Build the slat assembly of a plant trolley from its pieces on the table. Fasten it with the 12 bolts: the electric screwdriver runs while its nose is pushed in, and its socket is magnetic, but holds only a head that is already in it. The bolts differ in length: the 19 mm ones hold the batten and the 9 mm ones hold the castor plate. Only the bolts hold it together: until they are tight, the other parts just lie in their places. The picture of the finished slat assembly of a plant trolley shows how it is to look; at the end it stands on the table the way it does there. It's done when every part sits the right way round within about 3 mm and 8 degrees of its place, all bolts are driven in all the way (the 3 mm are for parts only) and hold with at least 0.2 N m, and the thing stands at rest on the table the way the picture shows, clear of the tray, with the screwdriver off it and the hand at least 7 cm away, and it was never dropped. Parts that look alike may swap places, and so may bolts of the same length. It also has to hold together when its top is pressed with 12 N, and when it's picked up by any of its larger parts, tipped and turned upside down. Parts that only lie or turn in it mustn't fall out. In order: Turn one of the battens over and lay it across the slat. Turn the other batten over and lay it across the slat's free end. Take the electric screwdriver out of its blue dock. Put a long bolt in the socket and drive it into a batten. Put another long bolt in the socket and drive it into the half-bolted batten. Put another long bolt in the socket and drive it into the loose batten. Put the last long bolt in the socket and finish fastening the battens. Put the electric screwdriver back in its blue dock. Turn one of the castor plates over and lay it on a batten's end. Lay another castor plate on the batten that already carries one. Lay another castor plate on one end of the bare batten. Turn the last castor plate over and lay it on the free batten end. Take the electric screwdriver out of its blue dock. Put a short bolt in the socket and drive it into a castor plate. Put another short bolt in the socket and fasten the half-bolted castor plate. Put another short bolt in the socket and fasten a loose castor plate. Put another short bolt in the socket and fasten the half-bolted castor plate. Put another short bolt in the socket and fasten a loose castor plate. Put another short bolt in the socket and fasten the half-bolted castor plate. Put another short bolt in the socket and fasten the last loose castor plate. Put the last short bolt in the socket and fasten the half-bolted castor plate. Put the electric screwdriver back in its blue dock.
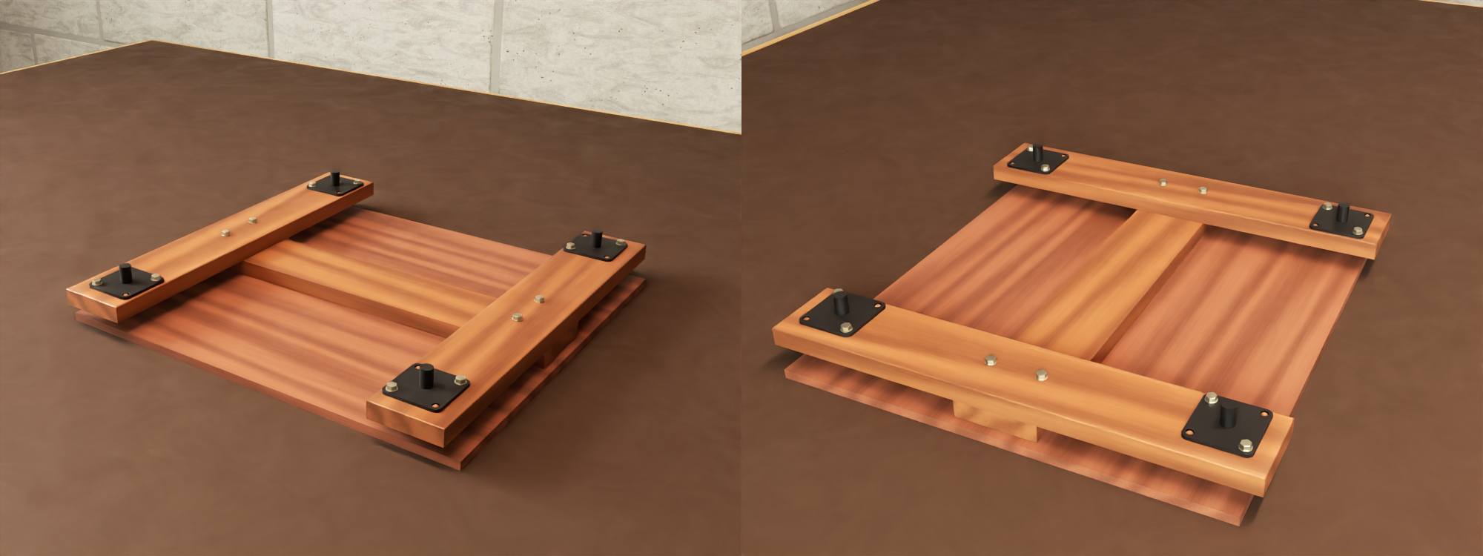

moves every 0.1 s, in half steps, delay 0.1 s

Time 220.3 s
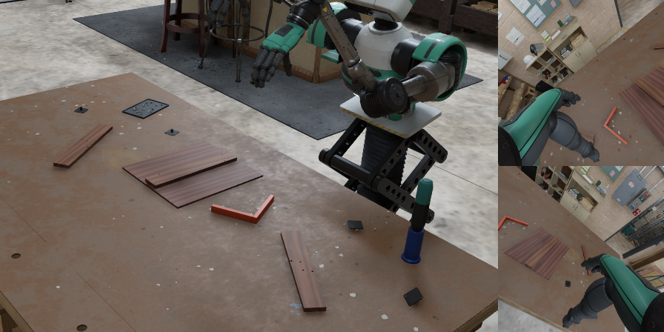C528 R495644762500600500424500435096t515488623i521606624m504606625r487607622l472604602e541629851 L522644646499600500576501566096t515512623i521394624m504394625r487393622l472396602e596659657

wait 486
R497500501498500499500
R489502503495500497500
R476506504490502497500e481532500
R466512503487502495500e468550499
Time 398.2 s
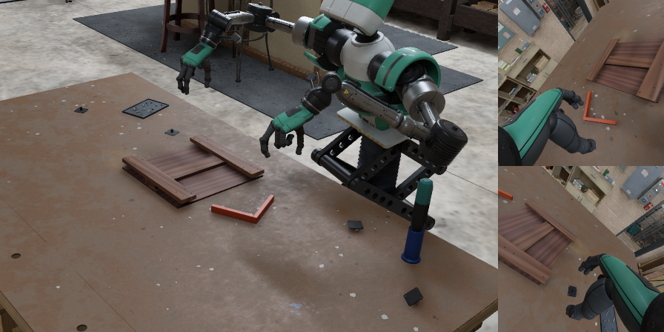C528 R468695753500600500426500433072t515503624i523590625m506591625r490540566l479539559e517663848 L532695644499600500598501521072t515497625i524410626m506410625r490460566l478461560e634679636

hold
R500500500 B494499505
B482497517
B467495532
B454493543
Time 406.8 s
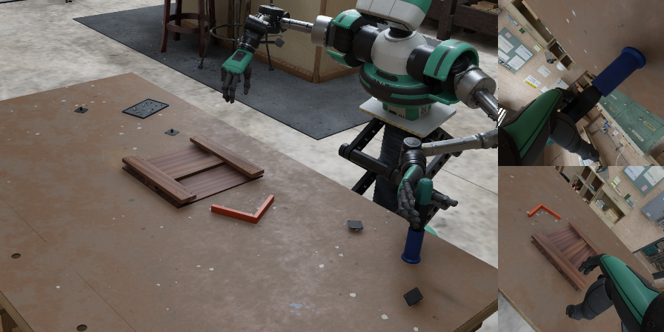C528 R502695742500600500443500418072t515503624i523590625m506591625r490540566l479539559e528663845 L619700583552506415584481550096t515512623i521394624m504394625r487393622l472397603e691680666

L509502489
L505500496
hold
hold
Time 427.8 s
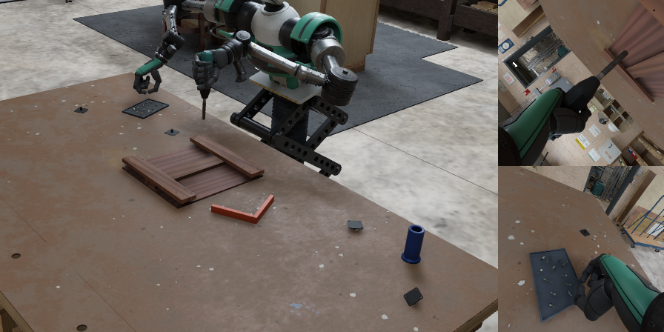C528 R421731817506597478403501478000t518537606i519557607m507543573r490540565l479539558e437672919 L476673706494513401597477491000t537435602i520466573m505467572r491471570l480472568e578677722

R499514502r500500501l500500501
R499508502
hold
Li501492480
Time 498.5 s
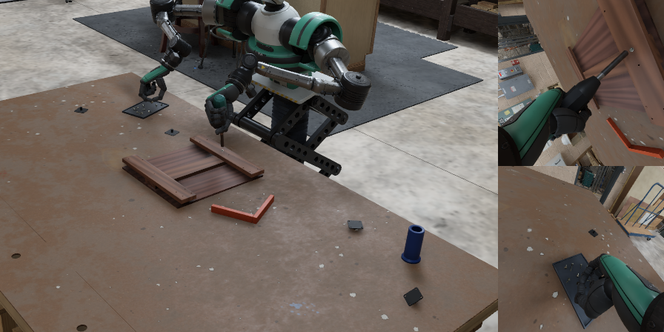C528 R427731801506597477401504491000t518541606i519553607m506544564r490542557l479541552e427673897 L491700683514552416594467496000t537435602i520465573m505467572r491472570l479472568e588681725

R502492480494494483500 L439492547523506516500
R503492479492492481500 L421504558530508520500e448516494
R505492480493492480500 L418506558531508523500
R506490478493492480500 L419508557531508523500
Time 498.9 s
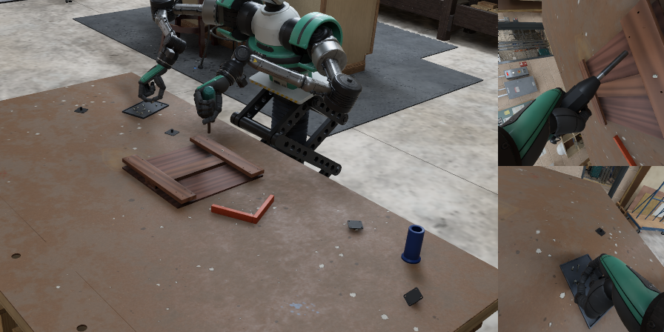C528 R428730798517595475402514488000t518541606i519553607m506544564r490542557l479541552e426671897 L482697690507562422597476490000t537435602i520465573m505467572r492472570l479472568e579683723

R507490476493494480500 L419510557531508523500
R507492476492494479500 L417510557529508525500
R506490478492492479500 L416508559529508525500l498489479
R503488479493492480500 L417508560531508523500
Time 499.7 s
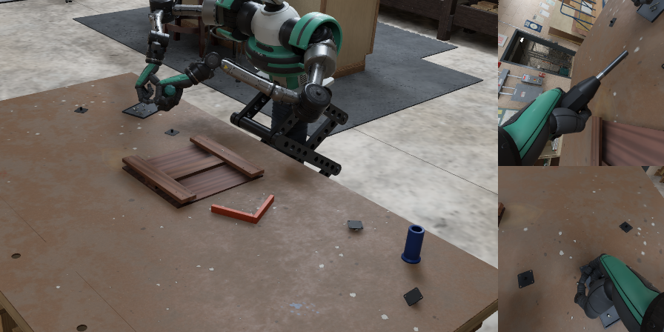C528 R431725787548582470413542474000t518541606i519553607m506544564r490542557l479541552e426672894 L444704716475586455596516477000t537435602i520465573m505467572r492472570l479473568e557694727

R507488474492492479500 Le498498499
R507488474492494479500i501496498
R508492475493494480500
R507492476492492481500 L502496501500500500500r498487478
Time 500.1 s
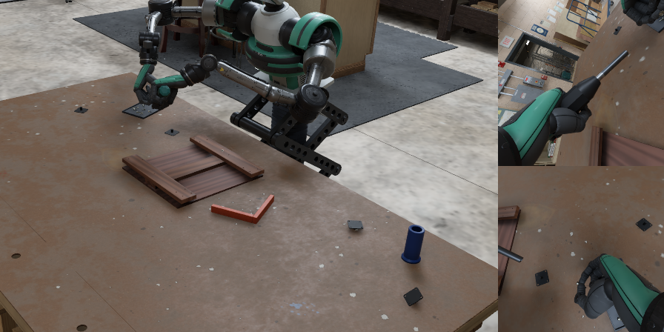C528 R433723781562572469422553468000t518540606i519553607m506544564r490542557l479541552e425673891 L440704718471587460595521476000t537435602i520465573m505467572r492472570l479473568e556695728

R507490476492492481500e497502482 Ll499489478
R507490476493494480500
R509490477493494480500
R507492476493492480500
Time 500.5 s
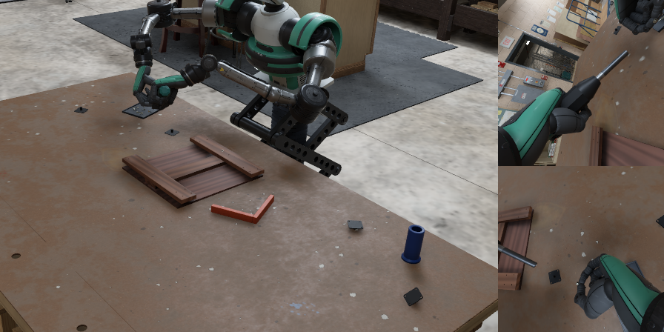C528 R435721777572563469430561462000t518540606i519552607m506544564r490542557l479541552e425674887 L440704718471586459595521476000t537435602i520465573m505467572r491472569l479472568e556695727

R507492476493492480500
R507492476493494480500
R507492476493494480500
R507492476492494479500
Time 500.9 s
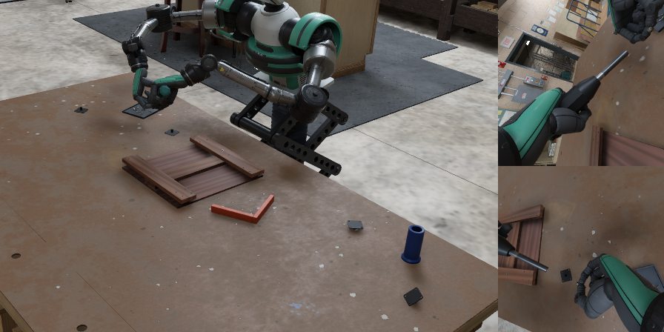C528 R437719771583548471444569455000t518540606i519552607m506544564r490542557l479541552e425678881 L440704717470586459595521476000t537435602i520465573m505467572r491472569l479472568e556695727

R507492476493494480500
R507490476495494485500
R507486474495496490500
R506482471 Lr498487479
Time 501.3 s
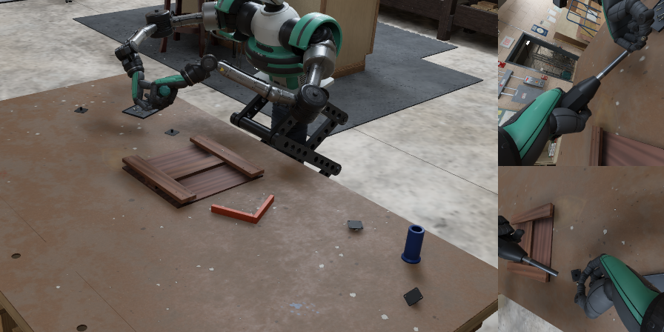C528 R439717766590535473456574449000t518540606i519552607m506544564r490542557l479541552e425681875 L440704717471586459595521476000t537435602i520465573m505467572r491472569l479472568e556695727

R509482470499500497500 Ll499489479
R506486478
hold
hold
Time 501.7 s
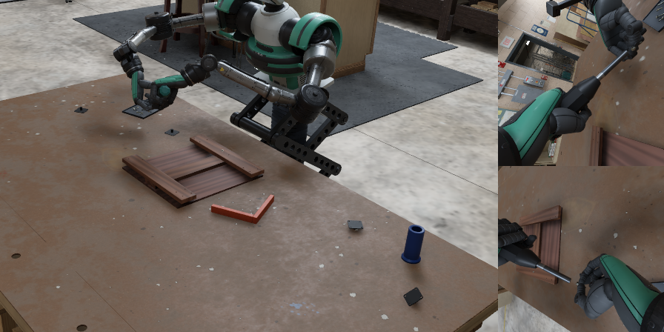C528 R440714760591532474459575448000t518540606i519552607m506544564r490542557l479541552e426681870 L440704717470586459595521476000t537435602i520465573m505467572r491472570l479472568e556695727

R501498503
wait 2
Lr499487479
hold
Ll498489479
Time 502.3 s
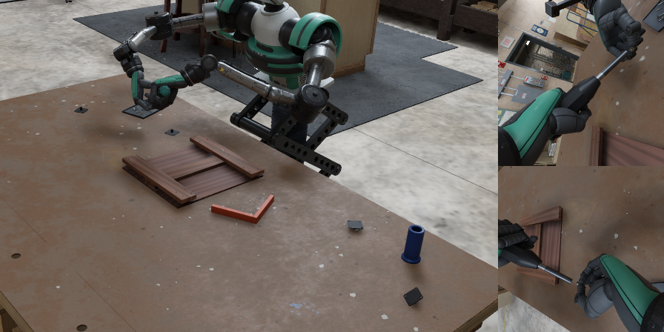C528 R440713760591532473459575448000t518540606i519552607m506544564r490542557l479541552e426681870 L440704717470586459595521476000t537435602i520465573m505467572r491472570l479472568e556695727

hold
hold
hold
hold
hold
Ll499489479
hold
hold
hold
hold
Li501492481
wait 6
R502494501499504506500
R502492504498508515500
R502492504496510519500
R501496503496510519500 Lt496492495
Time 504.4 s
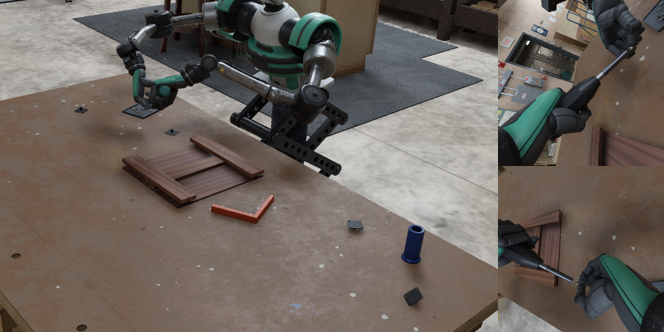C528 R440713760588538470452571449000t518540606i519552607m506544564r490542557l479541552e425680871 L440704717470586459595521476000t537435602i519465573m505467572r491472570l479472568e556695727

R500496500497510517500 Lr498487478
R500496500497510517500e497478517
R502494501496510519500 Li502492480
R502494501496510519500
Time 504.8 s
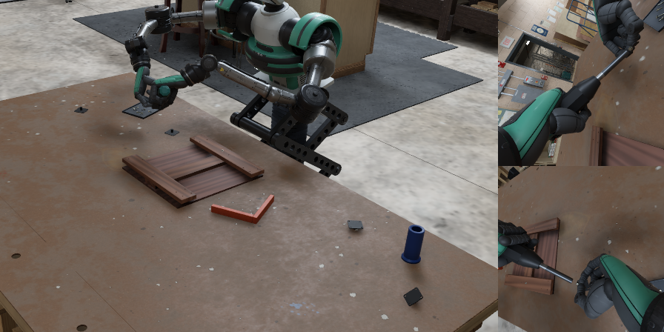C528 R440713760580547462440563451000t518540606i519552607m506544564r490542557l479541552e424677875 L440704717470586459595521476000t536435602i519465573m505467572r491472570l479472568e556695727

R502498501498508511500
hold
Lt497492495
R502498501
hold
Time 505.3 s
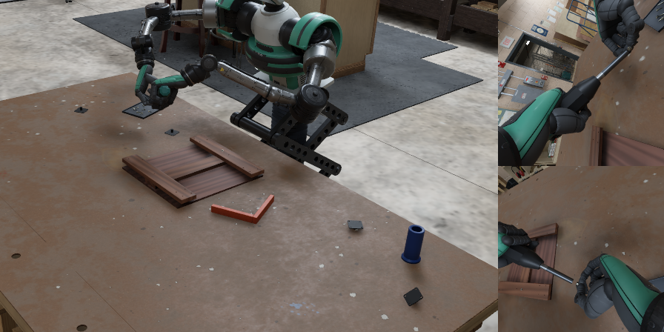C528 R439712759575552458434558453000t518540606i519552607m506544564r490542557l479541552e424675877 L440704717470586459595521476000t536435602i519465573m505467572r491472569l479472568e556695728

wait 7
Ll498489479
hold
hold
Lt498492495
hold
hold
Ll499489479
Lr499487479
Li502492481
hold
hold
R500498500
R502498497501498498500
R502498492500496496500
R503496490501496494500
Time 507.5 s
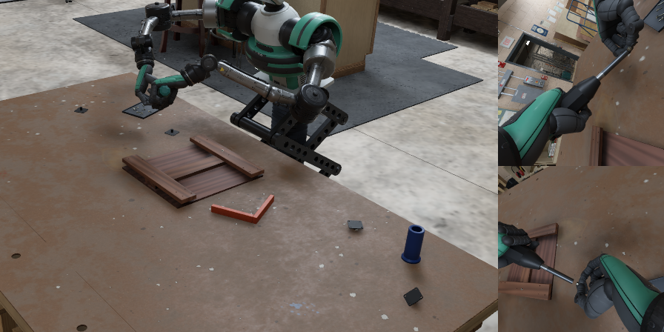C528 R439712759575552459434559453000t518540606i519552607m506544564r490542557l479541552e424675877 L440704717470586459595521476000t537435602i520465573m505467572r491472570l479472568e556695728

R502494492501496494500
hold
hold
hold
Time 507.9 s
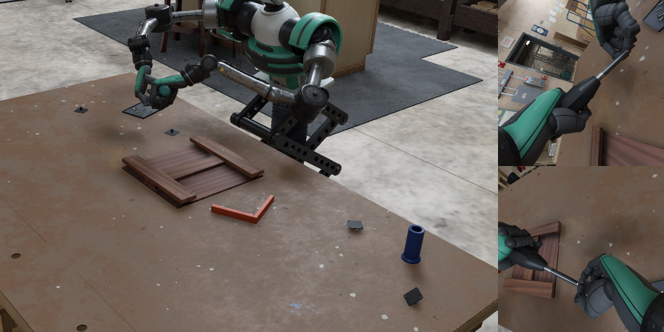C528 R440712758578549461438562452000t518540606i519552607m506544564r490542557l479541552e424675874 L440704717470586459595521476000t537435602i520465573m505467572r491472570l479472568e556695728

hold
Lt496492495
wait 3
Ll499489478
hold
R502498501
R503498502
R503498502500498496500 Lr498487478
R502498501501496494500 Li502492480
R500498500501502503500
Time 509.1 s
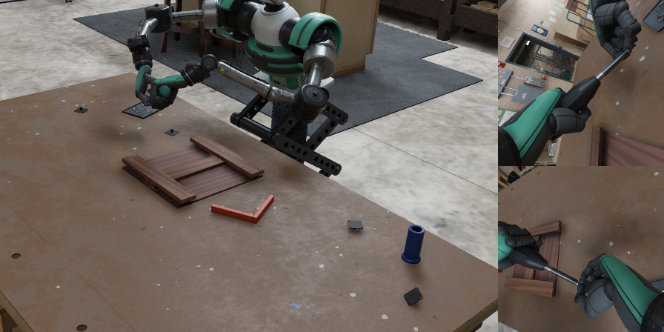C528 R440711758580547462439563451000t518540606i519552607m506544564r490542557l479541552e424675874 L440704717470586459595521476000t537435601i520465573m505467572r491472569l479472568e556695728

R500496500497506512500
R500496500499504506500t501503499
R501498498499498497500 Lt497492496
R500502500
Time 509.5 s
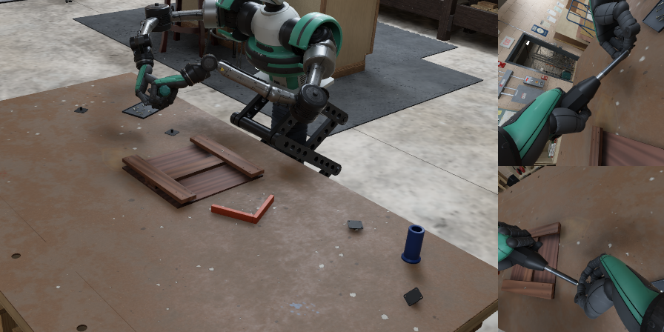C528 R440711758577550461436561452000t518540606i519552607m506544564r490542557l479541552e424675875 L441704718470586459595521476000t537435601i520465573m505467572r491472569l479472568e556695727

R501504503501498498500 Ll498489479
R500502507 Lt497492495
R499500506
R499500506
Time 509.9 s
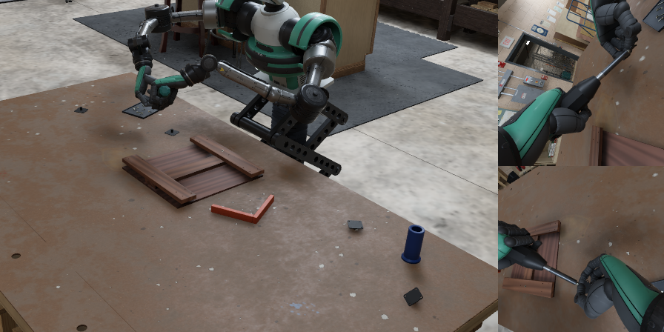C528 R440712758578549462438562452000t518540606i519552607m506544564r490542557l479541552e424676874 L440704717470586459595521476000t537435602i520465573m505467572r491472569l479473568e556695728

R500502507
R500502507
R499502509
hold
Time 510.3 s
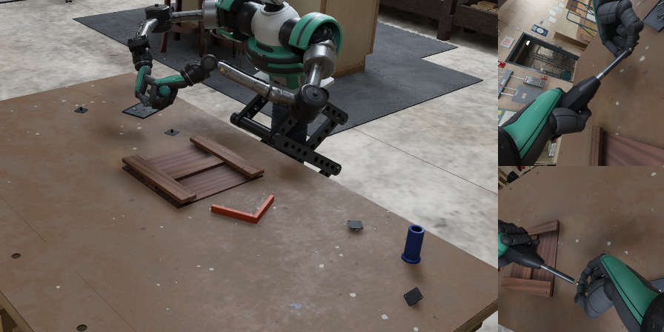C528 R440713759578549462438562452000t518540606i519552607m506544564r490542557l479541552e424676876 L440704717470586459595521476000t537435602i520465573m505467572r491472569l479473568e556695728

Ll499489479
R503500499
hold
R502498501
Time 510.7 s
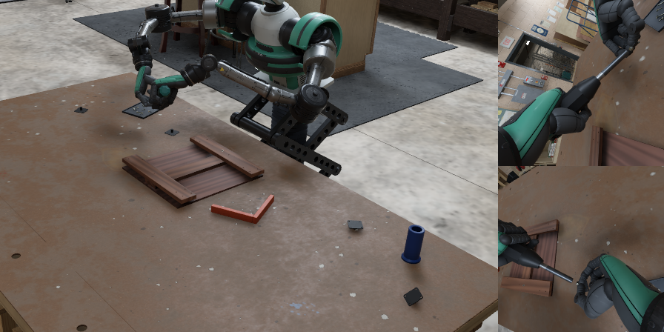C528 R440713760578549462438562452000t518540606i519552607m506544564r490542557l479541552e424676876 L440704717470586459595521476000t537435602i520465573m505467572r491472569l479472568e556695728

hold
hold
hold
Lt497492494
hold
Lm499491483
Lr499487479
Lt497492496
hold
hold
Lt497492496
hold
hold
hold
Lm500491482
hold
hold
Lt497492494
Li501492480
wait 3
Lt497492496r498487479
R500498500499502502500
R499496497499504506500
R500496496498506508500
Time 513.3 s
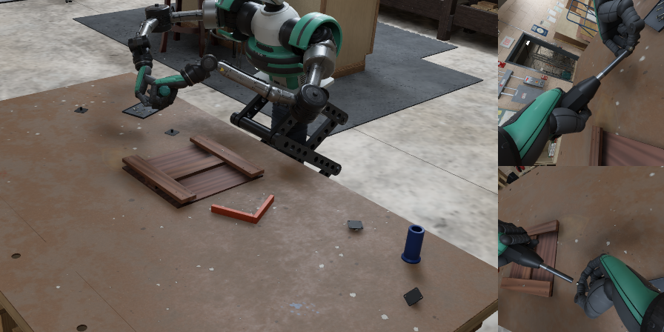C528 R440713759578549461437561452000t518540606i519552607m506544564r490542557l479541552e424676876 L440704717470586459595521476000t537435602i519465573m505467572r491472570l479472568e556695728

R502496497498506511500 Lt496492495
R504496498
R505494496
R503496495499500502500
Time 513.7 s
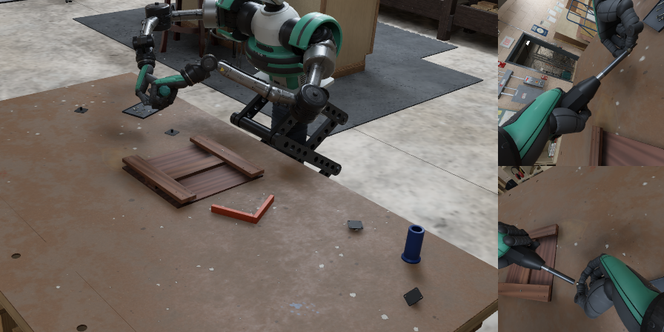C528 R440712758573553458432557454000t518540606i519552607m506544564r490542557l479541552e424675877 L440704717470586459595521476000t537435602i519465573m505467572r491472570l479472568e556695728

Li502492481
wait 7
Lr499487478
Lt497492495
R501498503
hold
hold
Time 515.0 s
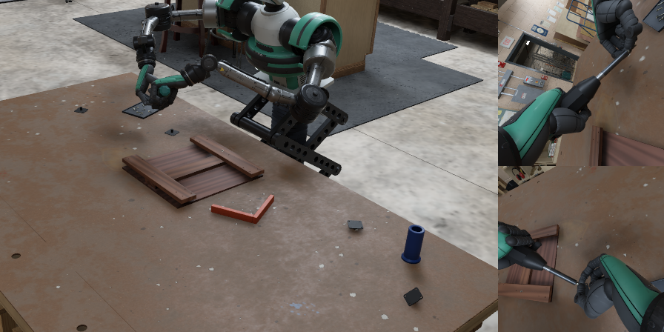C528 R440712758573554458432556453000t518540606i519552607m506544564r490542557l479541552e424674876 L440704717470586459595521476000t537435602i519465573m505467572r491472570l479472568e556695728

hold
Li502492480
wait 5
Lt498493495
R504496498
R505494496501500498500
R503496495502496492500
R500498496503492488500 Lm500491482r498487479
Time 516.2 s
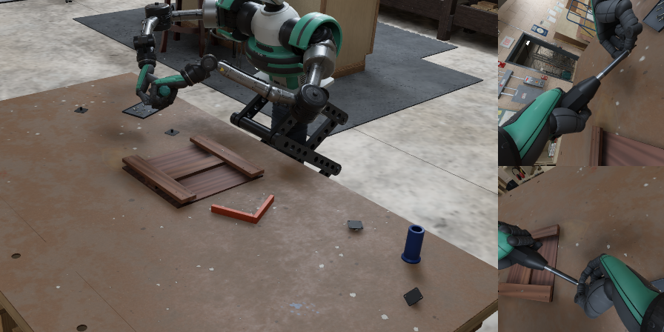C528 R440712758573554458432557453000t518540606i519552607m506544564r490542557l479541552e424674875 L440704717470586459595521476000t537434601i520466573m505467572r491472570l479472568e556695728

R500500500502490485500
R502498501501492487500
R502496501500500500500e499492502
R502496501496508514500
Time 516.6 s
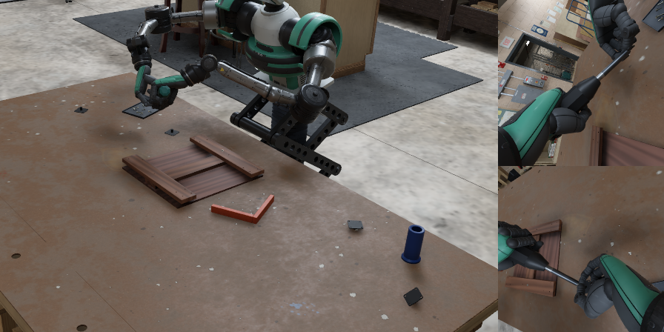C528 R440711757580547463441564451000t518540606i519552608m506544564r490542557l479541552e425676873 L440704717470586459595521476000t537434601i520466573m506467572r491472570l479472568e556695727

R501496503497512521500 Lt497493497
R502498504497514521500
R502498501497514521500
R502500501496512519500
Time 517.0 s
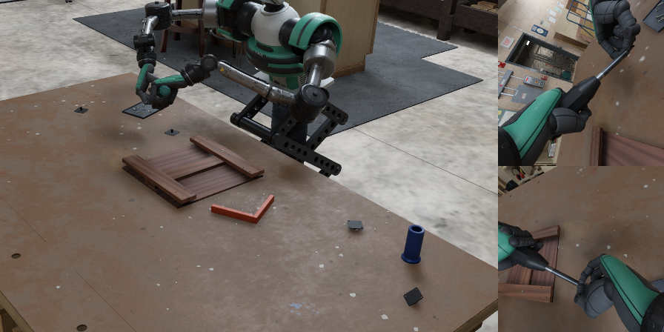C528 R440711757571555457430555454000t518540606i519552608m506544564r490542557l479541552e424673876 L440704717470586459595521476000t537435602i520465573m506467572r491472570l479472568e556695727

R502498501499502506500
R500498500502494492500
R500500500502492485500
R501500498502492485500
